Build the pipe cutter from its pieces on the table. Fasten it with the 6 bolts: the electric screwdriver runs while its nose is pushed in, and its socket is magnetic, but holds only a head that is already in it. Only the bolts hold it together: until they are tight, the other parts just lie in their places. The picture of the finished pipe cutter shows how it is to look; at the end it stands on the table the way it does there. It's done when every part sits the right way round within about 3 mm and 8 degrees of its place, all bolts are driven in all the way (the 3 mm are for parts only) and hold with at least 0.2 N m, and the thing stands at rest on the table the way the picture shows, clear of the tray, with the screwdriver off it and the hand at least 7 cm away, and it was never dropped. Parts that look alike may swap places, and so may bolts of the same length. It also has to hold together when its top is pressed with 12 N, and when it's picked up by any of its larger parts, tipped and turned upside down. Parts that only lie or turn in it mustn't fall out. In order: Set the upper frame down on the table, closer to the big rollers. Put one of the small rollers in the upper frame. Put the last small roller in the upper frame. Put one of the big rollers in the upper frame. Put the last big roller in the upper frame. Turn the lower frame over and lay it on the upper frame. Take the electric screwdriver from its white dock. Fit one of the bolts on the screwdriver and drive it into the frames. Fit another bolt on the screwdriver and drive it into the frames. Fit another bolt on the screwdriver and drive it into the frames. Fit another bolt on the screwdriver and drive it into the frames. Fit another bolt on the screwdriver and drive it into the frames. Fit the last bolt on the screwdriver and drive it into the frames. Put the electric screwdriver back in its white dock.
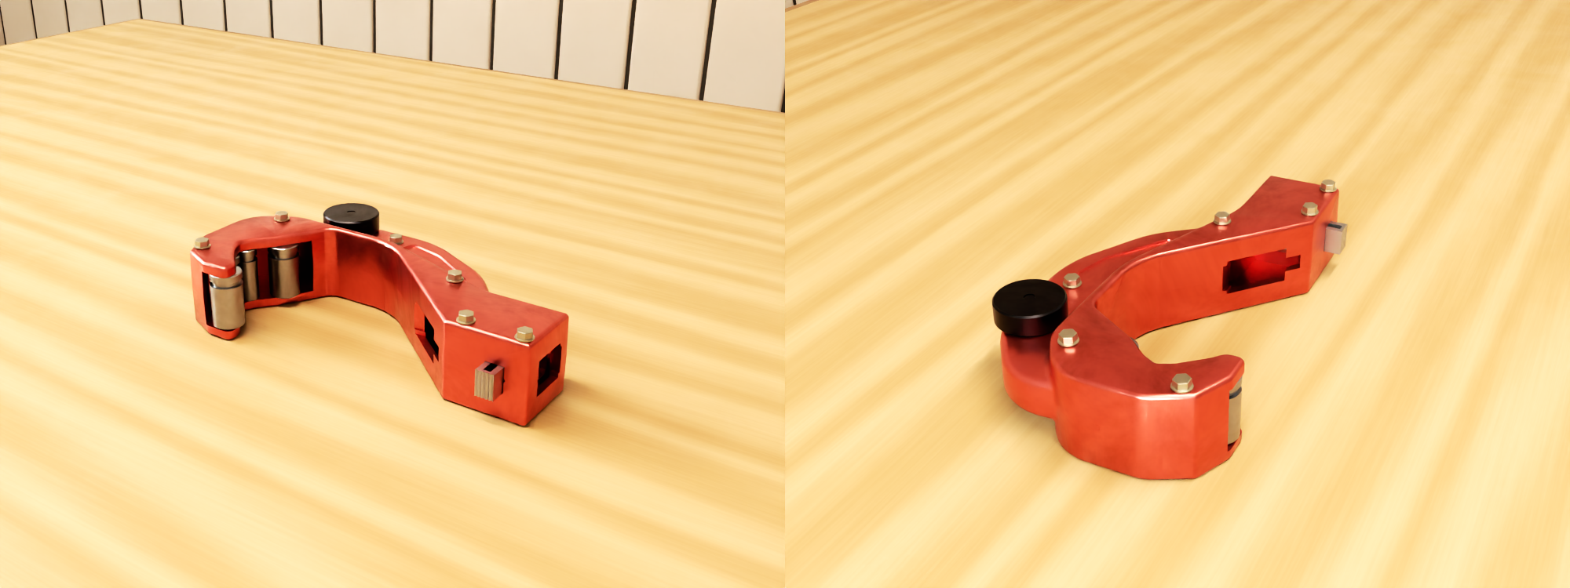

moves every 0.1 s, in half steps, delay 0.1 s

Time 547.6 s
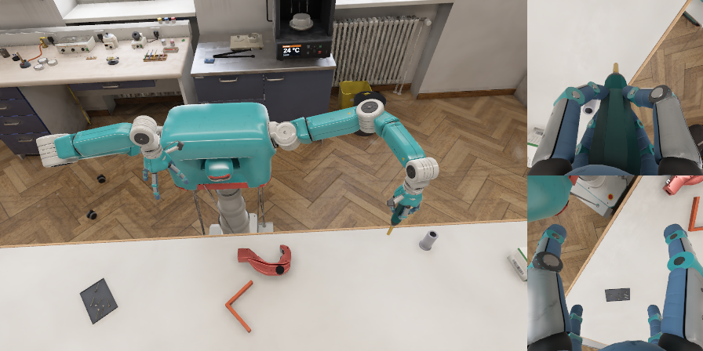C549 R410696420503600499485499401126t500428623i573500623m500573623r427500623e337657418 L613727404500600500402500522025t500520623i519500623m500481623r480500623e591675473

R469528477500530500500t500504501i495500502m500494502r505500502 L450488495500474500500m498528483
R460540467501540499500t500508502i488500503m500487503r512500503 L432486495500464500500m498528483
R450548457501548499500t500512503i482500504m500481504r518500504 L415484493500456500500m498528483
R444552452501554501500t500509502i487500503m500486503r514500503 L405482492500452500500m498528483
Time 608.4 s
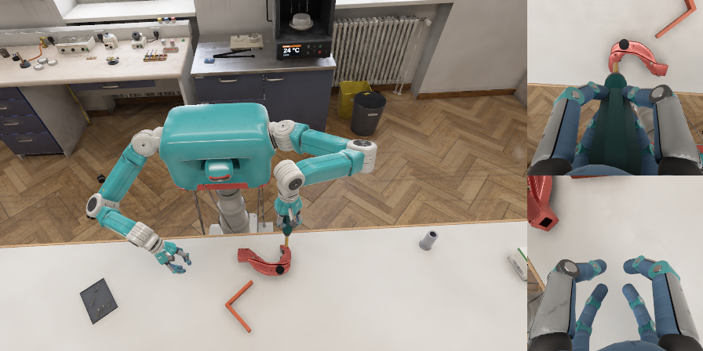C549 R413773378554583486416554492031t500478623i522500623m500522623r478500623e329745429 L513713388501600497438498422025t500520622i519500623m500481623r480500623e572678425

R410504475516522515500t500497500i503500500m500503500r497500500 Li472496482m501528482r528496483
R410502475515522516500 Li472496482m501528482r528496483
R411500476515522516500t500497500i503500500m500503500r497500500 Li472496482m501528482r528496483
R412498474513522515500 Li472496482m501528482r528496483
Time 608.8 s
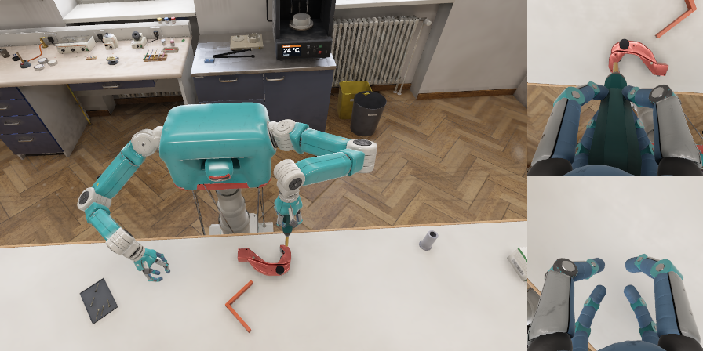C549 R393774372542590489411543512037t500475623i525500623m500525623r475500623e323739431 L513713388501600497438498422025t500520622i519500623m500481623r480500623e573678425

R411500476512522516500t500497500i503500500m500503500r497500500 Li472496482m501528482r528496483
R411500476512522516500 Lt500482491i472496483m501528482r528496483
R411502473511524515500t500497500i503500500m500503500r497500500 Li472496483m501528482r528496483
R409504472509524517500 Li472496482m501528482r528496483
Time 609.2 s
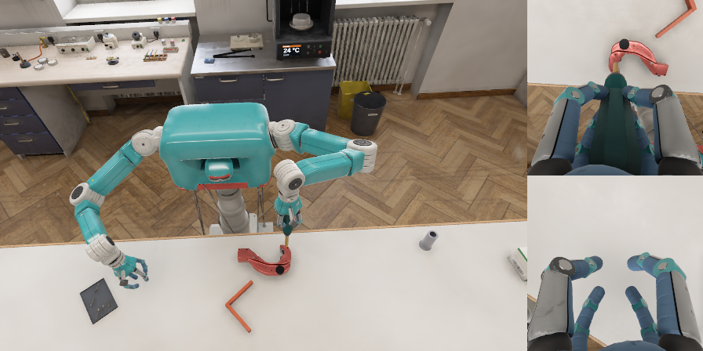C549 R373775367530595493410531531043t500472623i528500623m500528623r472500623e319732432 L513713388501600497438498422025t500520622i519500623m500481623r480500623e573678425

R408506473509524517500t500497500i503500500m500503500r497500500 Li472496482m501528482r528496483
R408502476508524518500 Li472496482m501528482r528496483
R410500477508522518500t500497500i503500500m500503500r497500500e501486490 Li472496482m501528482r528496483
R410502477508522518500m500503500 Li472496482m501528482r528496483
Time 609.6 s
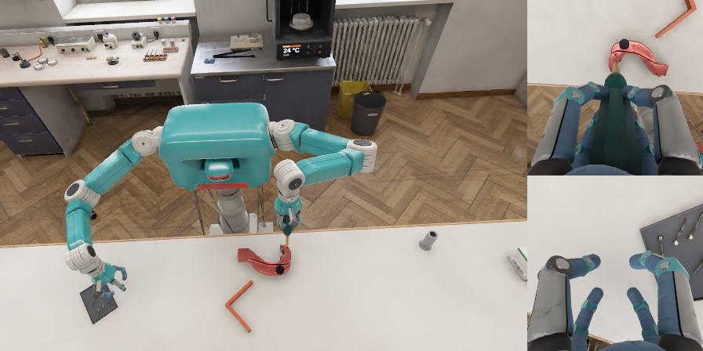C549 R353777361517598495415517549049t500469623i531500623m500531623r469500623e317728431 L513713388501600497438498422025t500520623i519500623m500481623r480500623e573678425

R414502479506522517500t500498500i503500500m500503500r497500500 Li472496482m501528482r528496483
R421502480505522515500 Li472496482m501528482r528496483
R437500483502518513500t500499500i502500500m500502500r498500500 Li472496482m501528482r528496483
R455500487502512510500t500499500 Li472496482m501528482r528496483
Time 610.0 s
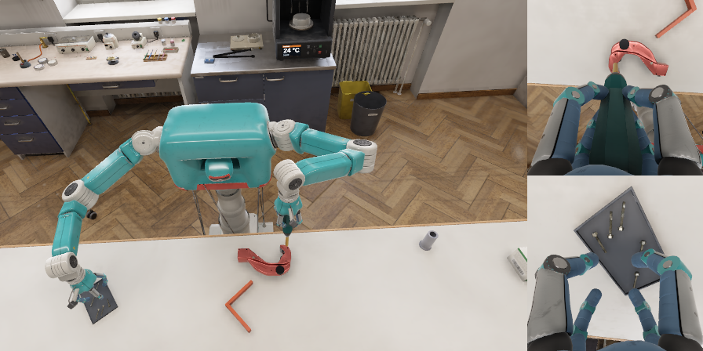C549 R334778356505600499423504563054t500466623i534500623m500534623r467500623e318725427 L513713388501600497438498422025t500520623i519500623m500481623r480500623e573678425

R473498491500508506500 Li472496482m501528482r528496483
Li472496482m501528482r528496483
R497496503 Li472496482m501528482r528496483
Li472496482m501528482r528496483
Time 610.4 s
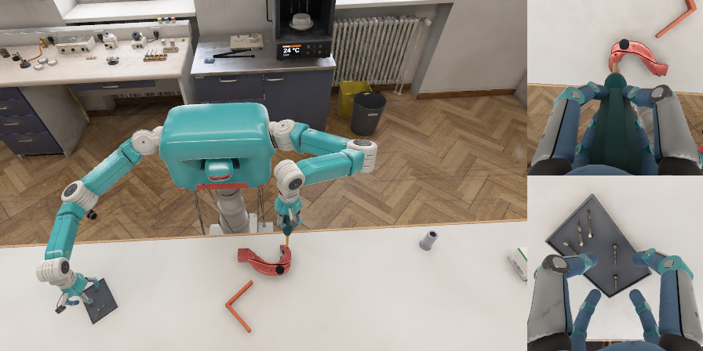C549 R327778353500600500427500568056t500466623i535500623m500535623r466500623e319723426 L513713388501600497438498422025t500520623i519500623m500481623r480500623e573678425

Lt500482490i472496482m501528482r528496483
Li472496482m501528482r528496483
Li472496482m501528482r528496483
Li472496482m501528482r528496483
Li472496482m501528482r528496483
Li472496482m501528482r528496483
Li472496482m501528482r528496483
Li472496482m501528482r528496483
Li472496482m501528482r528496483
Li472496482m501528482r528496483
Li472496482m501528482r528496483
Li472496482m501528482r528496483
Li472496482m501528482r528496483
Li472496482m501528482r528496483
Li472496482m501528482r528496483
Li472496482m501528482r528496483
Li472496483m501528482r528496483
Li472496483m501528482r528496483
Li472496482m501528482r528496483
Li472496482m501528482r528496483
Li472496482m501528482r528496483
R500498500t500503500i497500500m500496500r504500500 Li472496483m501528482r528496483
R500506500t500505500i495500500m500495500r505500500 Li472496483m501528482r528496483
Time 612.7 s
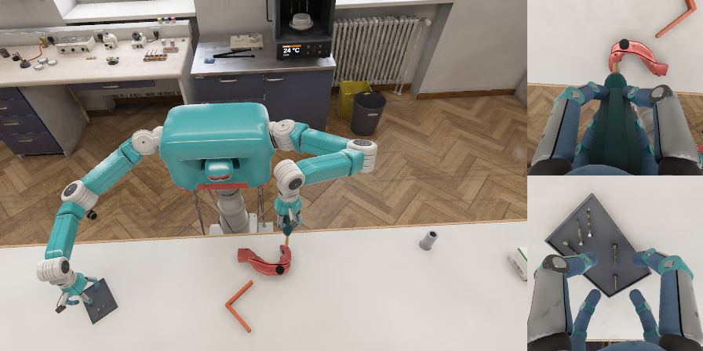C549 R327778354500600500427500568056t500465623i535500623m500535623r466500623e319723426 L513713388501600497438498422025t500520622i519500623m500481623r480500623e573678425

R501516501501498501500t500508500i492500500m500492500r508500500 Li472496483m501528482r528496483
R501526501t500512500i488500500m500488500r512500500 Li472496483m501528482r528496483
R501528501t500512500i488500500m500487500r512500500 Li472496483m501528482r528496483
R499528501t500506499i494500499m500493499r506500499 Li472496483m501528482r528496483
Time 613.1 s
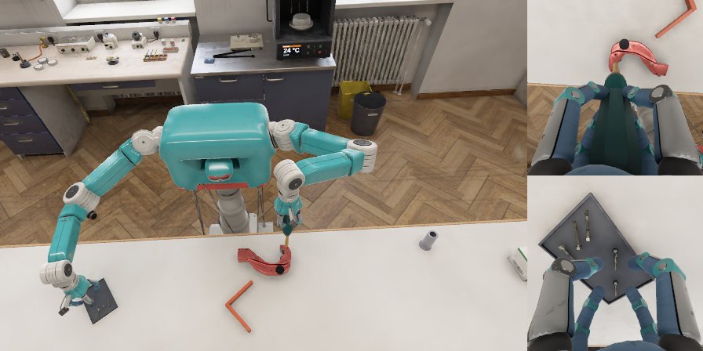C549 R328783353500600501426499568036t500476623i526500623m500525624r475500624e321725425 L513713388501600497438498422025t500520622i519500623m500481623r480500623e573678425

R499526501t500513494i481500491m500481491r519500491 Li472496483m501528482r528496483
R501522501t500523486i467500479m500467478r533500478 Li472496483m501528482r528496483
R501516501t500529479i461500467m500461466r539500466 Li472496483m501528482r528496483
R499510501t500520485i473500477m500473476r528500476 Li472496483m501528482r528496483
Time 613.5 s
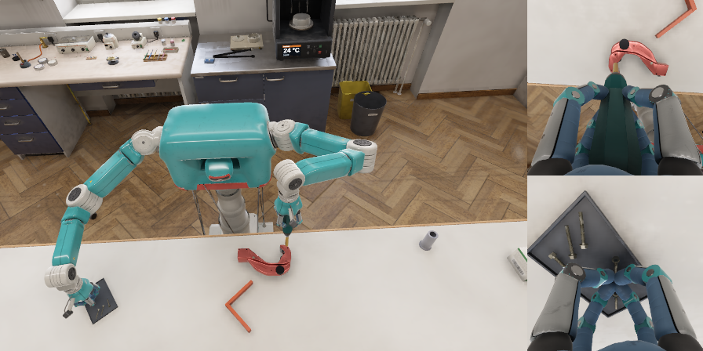C549 R328789353500600501426499568000t500493616i506500615m500506616r494500615e322728425 L513713388501600497438498422025t500520622i519500623m500481623r480500623e573678425

R499506501t500515490i478500483m500476482r523500482 Li472496483m501528482r528496483
R500502503t500513492i480500486m500479485r521500485 Li472496483m501528482r528496483
Rt500512493i481500487m500480486r519500486 Li472496483m501528482r528496483
Rt500490506i512500507m500511507r488500507 Li472496482m501528481r528496483
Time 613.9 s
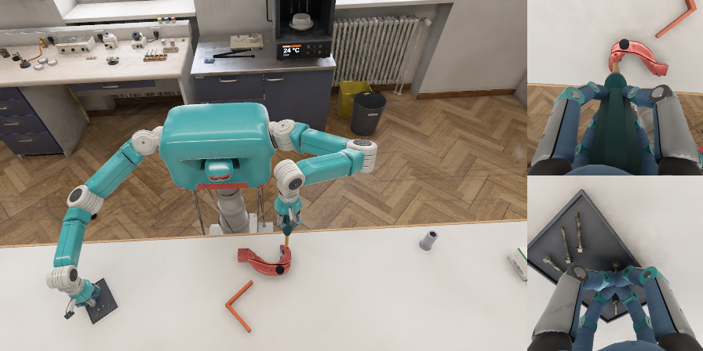C549 R328791353500600501426499568000t500494617i505500616m500506617r495500616e323729425 L513713388501600497438498422025t500520622i519500623m500481623r480500623e573678425

Rm500511506 Li472496482m501528481r528496483
Ri511500506 Li472496483m501528482r528496483
Ri509500505 Li472496482m501527483r528496483
Ri503500502 Li472496482m501527483r528496483
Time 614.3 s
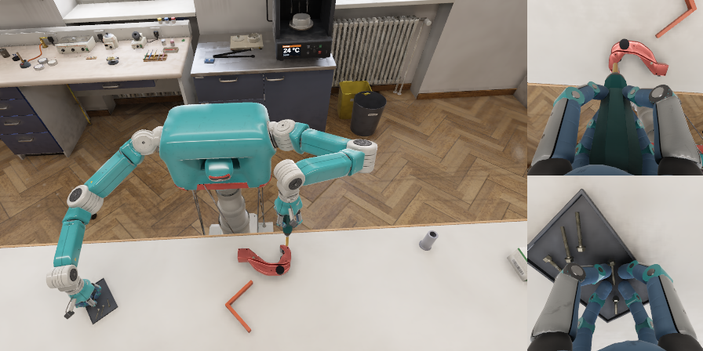C549 R328791353500600500426499568017t500485622i515500622m500515622r485500623e322729425 L513713388501600497438498422025t500520622i519500623m500481623r480500623e573678425

Rt500498501i502500501 Li472496482m501528482r528496483
Rt500503500i498500500m500498500r503500500 Li472496482m501528482r528496483
R499500501t500505500i495500500m500496500r505500500 Li472496482m501528482r528496483
R496502502 Li472496482m501527483r528496483
Rt500504500i495500500m500496500r505500500 Li472496482m501527483r528496483
